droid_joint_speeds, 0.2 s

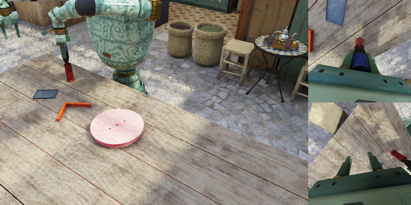R joints 77 73 -58 107 133 -128 19, 438 -409 251, 0 -1 -100, -86 52 -1, 50. L joints 112 -20 -110 89 126 -79 80, 313 -158 166, 1 0 -100, -73 -69 0, 37. Torso joints 307. Base. Camera 1145 997 836, -67 -45 -60, -57 82 1

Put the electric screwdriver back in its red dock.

[0.00, 0.00, 0.00, 0.00, 0.00, 0.00, 0.00, 0.55, -0.04, -0.02, -0.04, -0.01, -0.06, 0.04, 0.01, 1.00, 0.000, 0.000, 0.000, 0.00]
